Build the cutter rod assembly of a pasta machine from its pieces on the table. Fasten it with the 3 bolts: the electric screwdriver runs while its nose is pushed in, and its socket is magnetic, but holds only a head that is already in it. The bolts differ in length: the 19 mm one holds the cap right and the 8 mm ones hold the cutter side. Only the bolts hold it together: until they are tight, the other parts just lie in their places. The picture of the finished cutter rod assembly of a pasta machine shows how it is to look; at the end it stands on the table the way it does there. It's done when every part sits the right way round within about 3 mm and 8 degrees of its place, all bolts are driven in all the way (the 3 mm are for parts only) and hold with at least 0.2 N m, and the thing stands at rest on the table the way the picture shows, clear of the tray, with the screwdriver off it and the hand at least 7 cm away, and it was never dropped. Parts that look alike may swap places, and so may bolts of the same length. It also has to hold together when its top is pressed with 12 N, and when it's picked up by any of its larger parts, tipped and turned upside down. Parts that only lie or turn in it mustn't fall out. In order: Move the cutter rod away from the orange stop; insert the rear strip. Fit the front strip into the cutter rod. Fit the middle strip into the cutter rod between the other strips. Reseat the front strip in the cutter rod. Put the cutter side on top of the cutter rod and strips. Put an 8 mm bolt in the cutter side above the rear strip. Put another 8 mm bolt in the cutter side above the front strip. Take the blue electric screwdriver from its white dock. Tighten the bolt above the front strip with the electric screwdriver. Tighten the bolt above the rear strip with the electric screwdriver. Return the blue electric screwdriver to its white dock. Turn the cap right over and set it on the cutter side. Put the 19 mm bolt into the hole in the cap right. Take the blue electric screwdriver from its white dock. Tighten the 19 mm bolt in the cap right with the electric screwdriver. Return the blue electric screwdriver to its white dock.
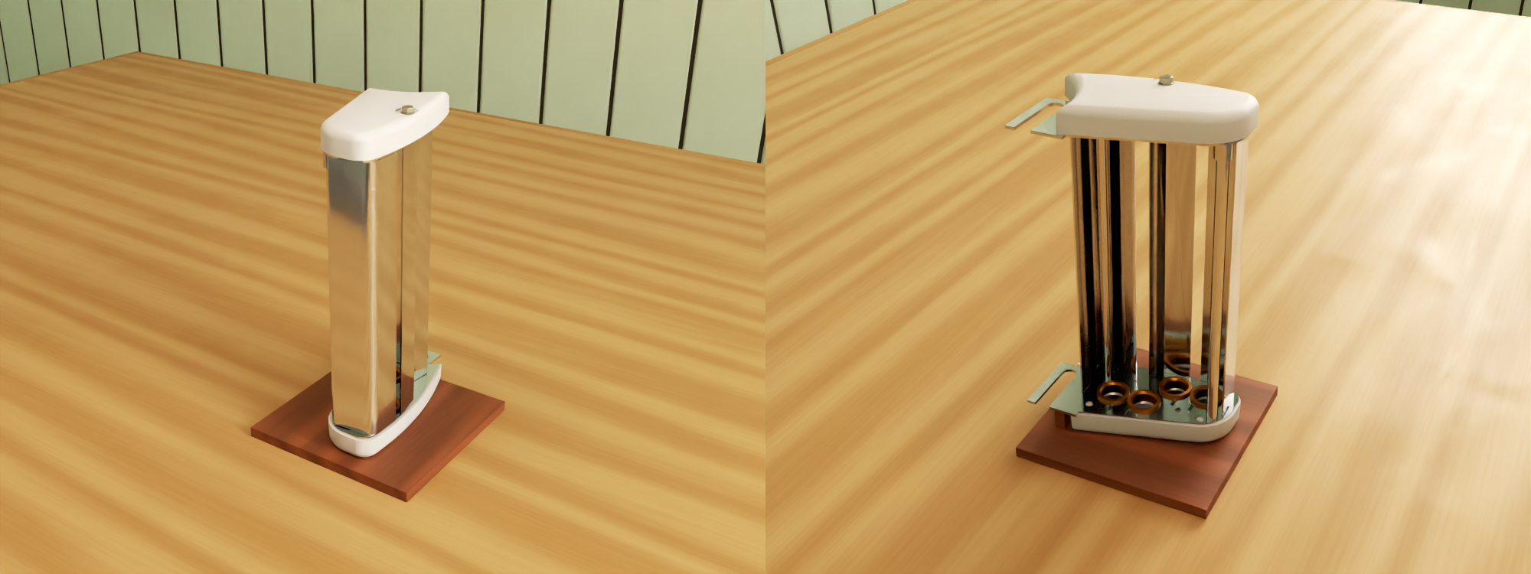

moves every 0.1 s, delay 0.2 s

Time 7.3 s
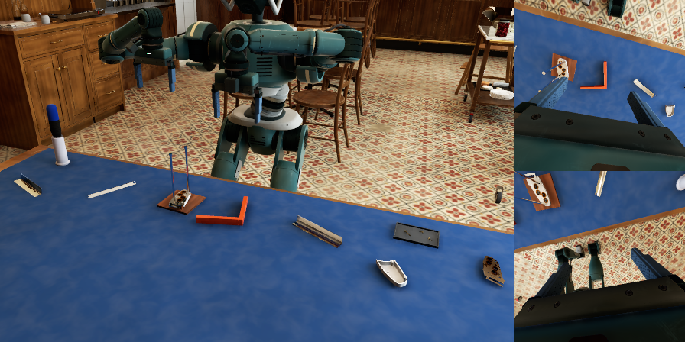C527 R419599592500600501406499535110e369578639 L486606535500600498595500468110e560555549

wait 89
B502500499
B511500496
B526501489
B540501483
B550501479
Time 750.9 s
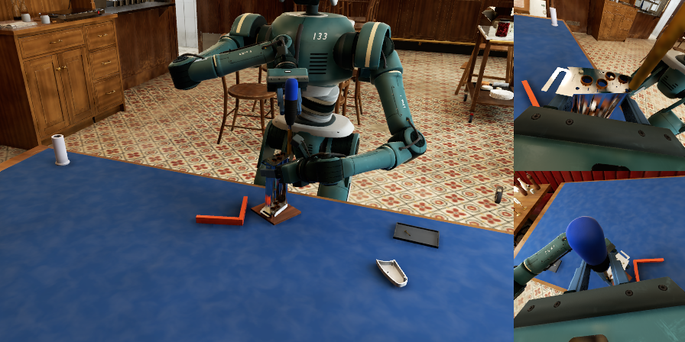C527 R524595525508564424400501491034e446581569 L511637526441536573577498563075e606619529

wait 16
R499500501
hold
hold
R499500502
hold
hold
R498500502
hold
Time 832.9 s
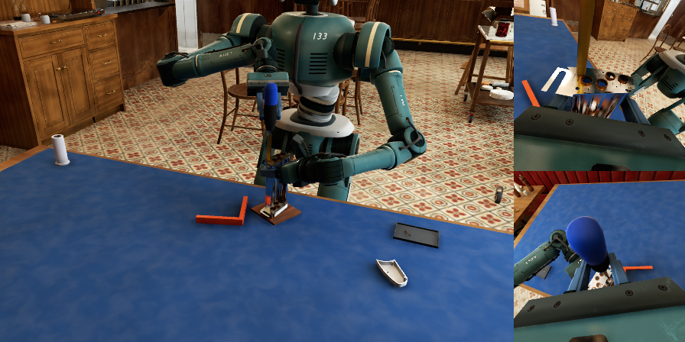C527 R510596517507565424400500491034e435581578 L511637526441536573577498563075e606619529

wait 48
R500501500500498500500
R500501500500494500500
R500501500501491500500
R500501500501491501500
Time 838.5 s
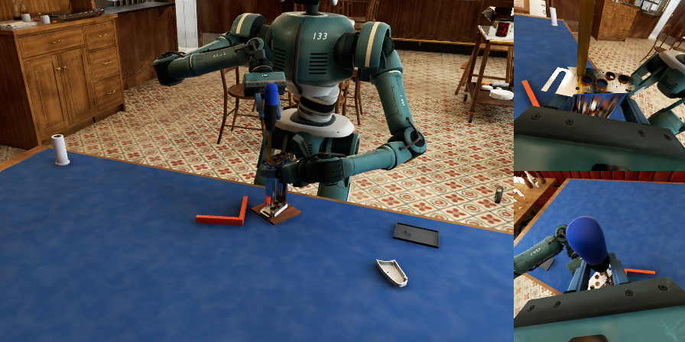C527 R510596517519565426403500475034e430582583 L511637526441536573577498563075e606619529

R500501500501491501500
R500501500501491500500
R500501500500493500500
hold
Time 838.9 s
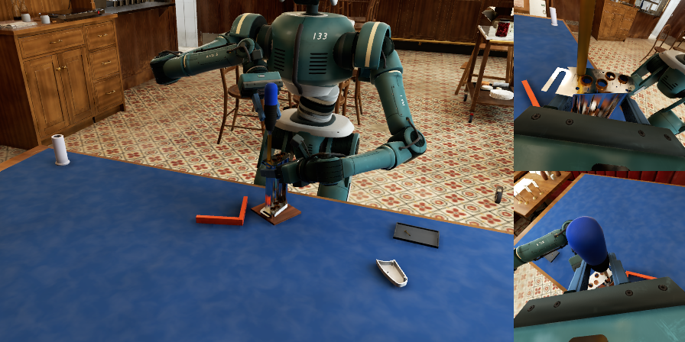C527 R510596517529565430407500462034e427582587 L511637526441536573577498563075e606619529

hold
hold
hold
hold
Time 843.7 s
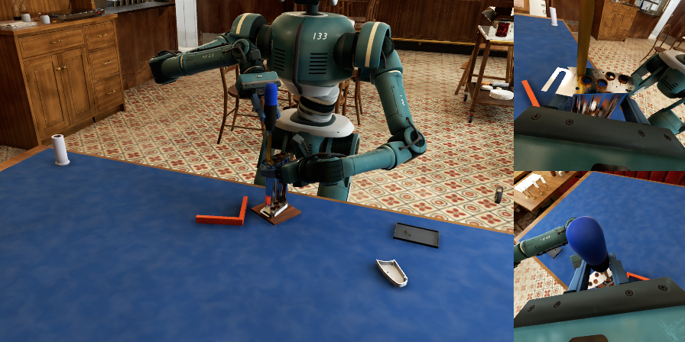C527 R510596517532565431409500458034e427582587 L511637526441536573577498563075e606619529

R500501500500492500500
R499501500500492500500
R500501500501492501500
R500501500501492501500
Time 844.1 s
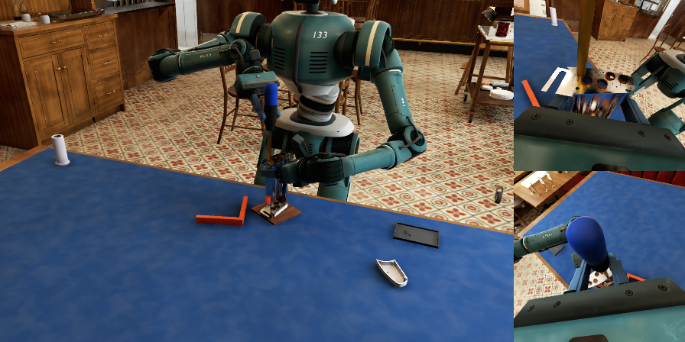C527 R510596517538565434414500450034e425580590 L511637526441536573577498563075e606619529

R500501500500491501500
R499501501500491500500
R499501500500492501500
R500501500501492501500
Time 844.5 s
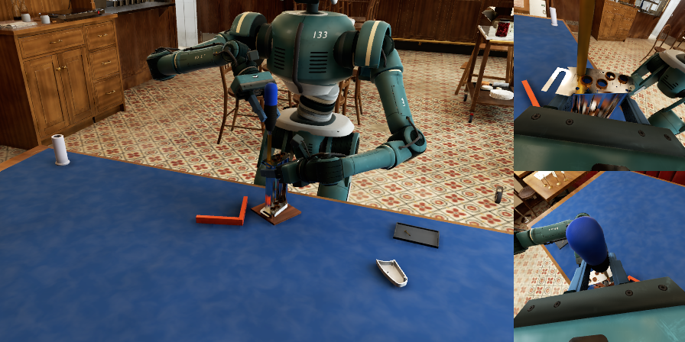C527 R510596517546565439421499439034e424580592 L511637526441536573577498563075e606619529

R500501500501492501500
R500501500500492501500
R500502501500492501500
R499502501500492501500
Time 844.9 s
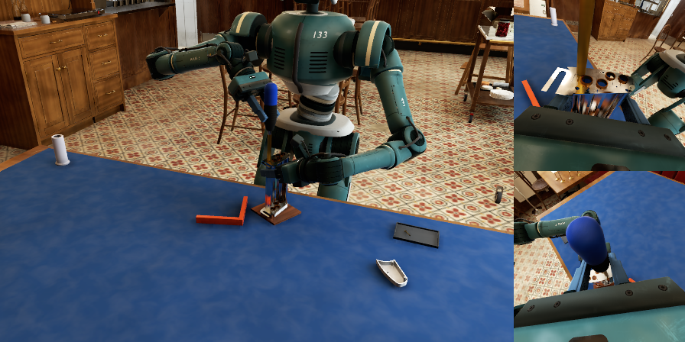C527 R510596517553565446428500430034e424580592 L511637526441536573577498563075e606619529

R499502500500494501500
hold
hold
hold
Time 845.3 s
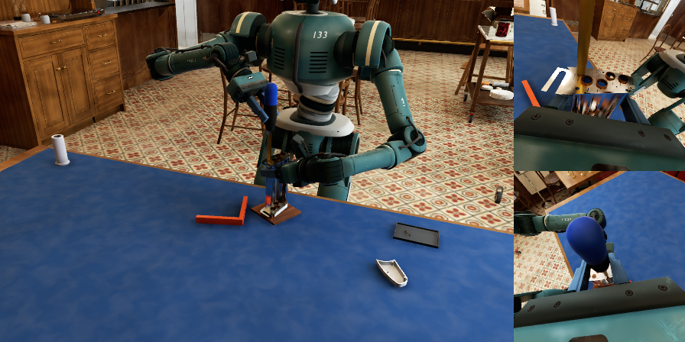C527 R510597518558565451436499423034e423580592 L511637526441536573577498563075e606619529

R499501500
hold
hold
hold
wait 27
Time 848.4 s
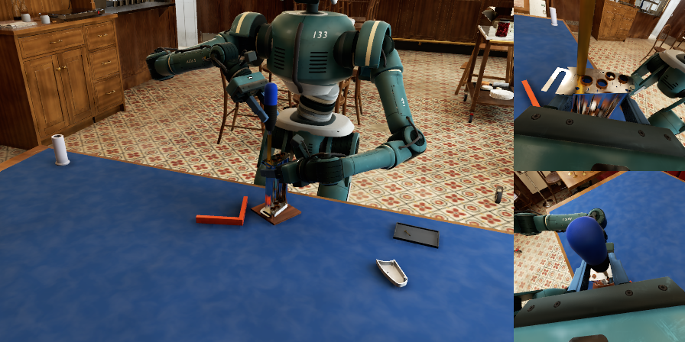C527 R510596518558565451436499423034e423580592 L511637526441536573577498563075e606619529

hold
hold
hold
hold
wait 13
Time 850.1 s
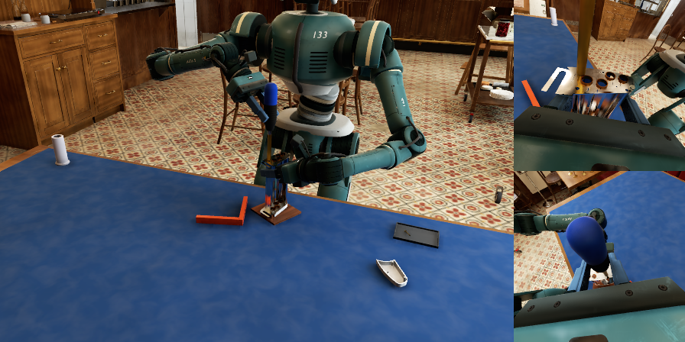C527 R510596518558565451436499423034e423580592 L511637526441536573577498563075e606619529

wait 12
L500500500500500500535
hold
hold
hold
hold
hold
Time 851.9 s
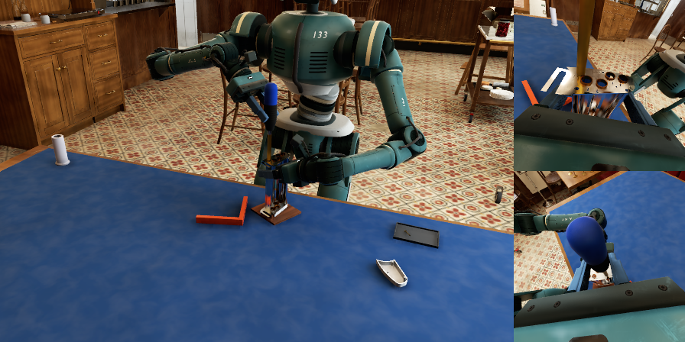C527 R510596518558565451436499423034e423580592 L511637526441536573577498563100e606619529

hold
L498500499
L496499497
L495498497
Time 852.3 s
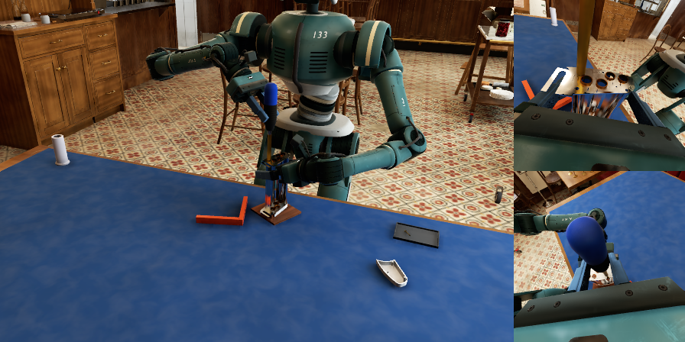C527 R510596518558565451436499423034e423580592 L511637526441536573577498563110e606619529

L495498497
L497496498
L499493499
L500491500
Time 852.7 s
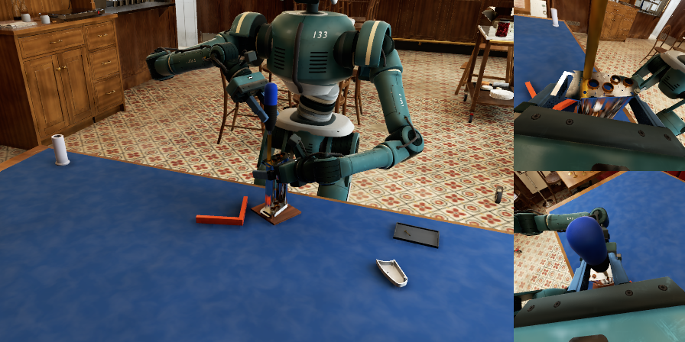C527 R510596518558565451436499423034e423580592 L509636525441536573577498563110e603618528

L500491500
L500491499
L500491499
L500492500
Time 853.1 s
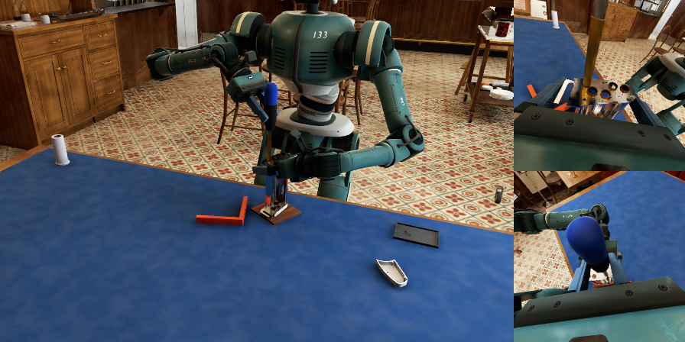C527 R510596518558565451436499423034e423580592 L509632524441536573577498563110e604617527

L500493500
L499495500
hold
hold
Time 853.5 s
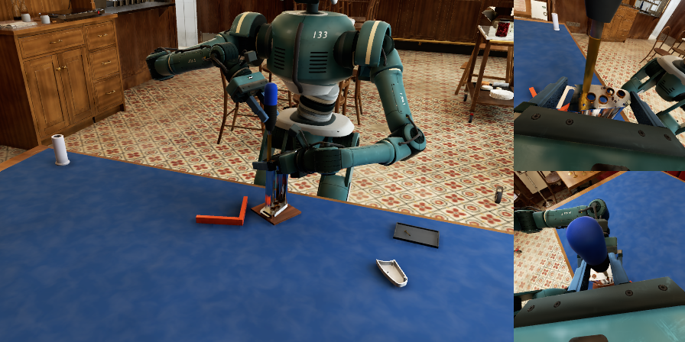C527 R510596518558565451436499423034e423580592 L509629524441536573577498563110e604616527

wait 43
L500500500500500500460
L500500500500500500460
L500500500500500500460
L500500500501500500490
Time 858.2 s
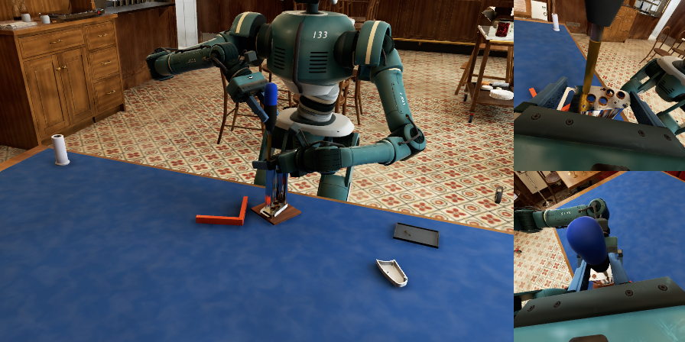C527 R510596518558565451436499423034e423580592 L509629525441536573577498563102e604616527

L500500500501500500490
L500500500500500500490
hold
hold
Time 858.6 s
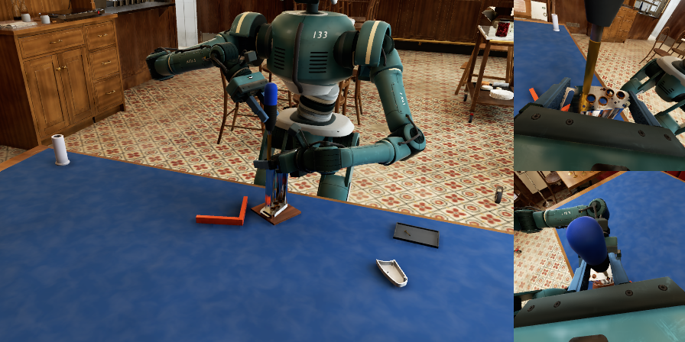C527 R510596518558565451436499423034e423580592 L509629525441535573578498563101e604616527

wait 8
L500502500
L500505500
L500508500
L500510500
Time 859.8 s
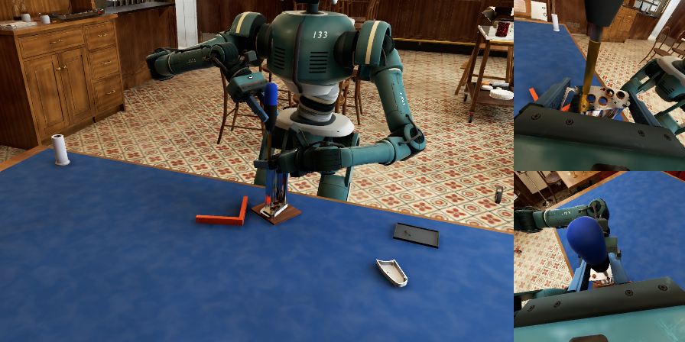C527 R510596518558565451436499423034e423580592 L509629525441535573578498563101e604616527

L500511500
L500511500
L500512500
hold
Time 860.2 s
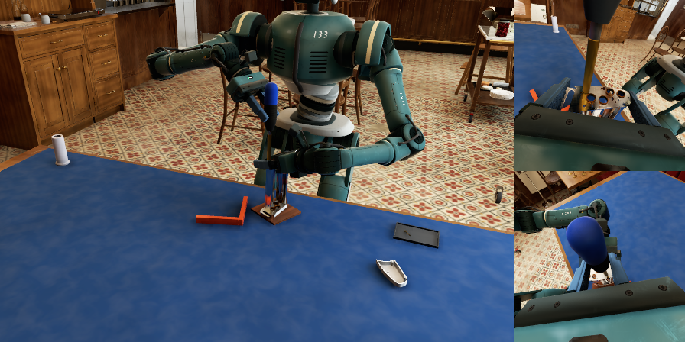C527 R510596518558565450436499424034e423580592 L509629524441535573578500562101e604616527

L500512500
hold
L500512500
hold
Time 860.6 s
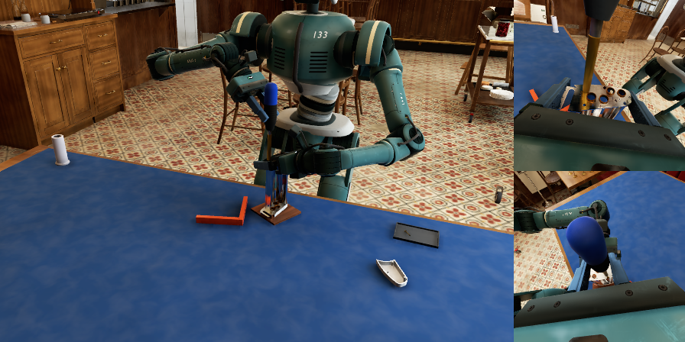C527 R510596518558565450436499424034e423580592 L509630524441534573578500562101e603617527

hold
hold
hold
hold
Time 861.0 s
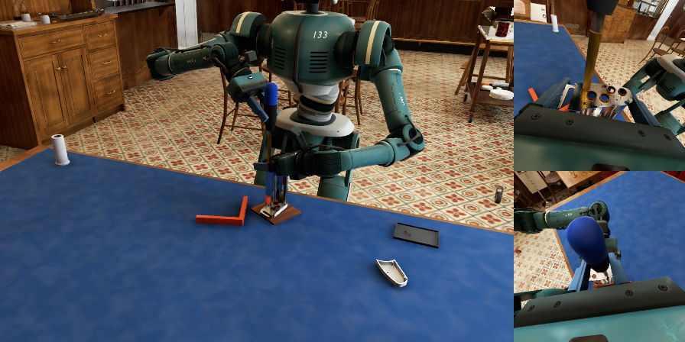C527 R510596518558565450436499424034e423580592 L509630525441534573578499563100e603617527

hold
L500510500
L500511500
L500512500
hold
L500512500
L500509501500499498460
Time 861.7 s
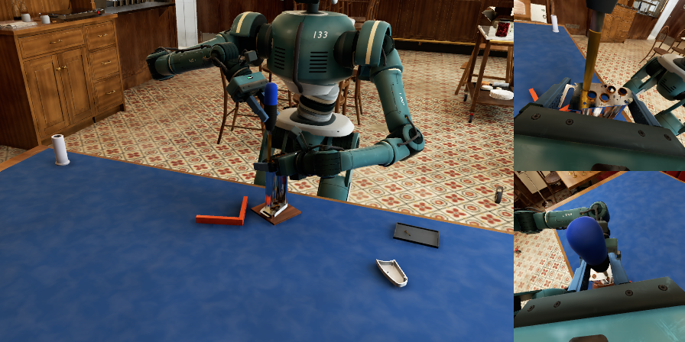C527 R510596518558565450436499424034e423580592 L509631524441535573578500562099e603617527

L500510501500499499460
R499502499 L500511501500500499460
L500512501
hold
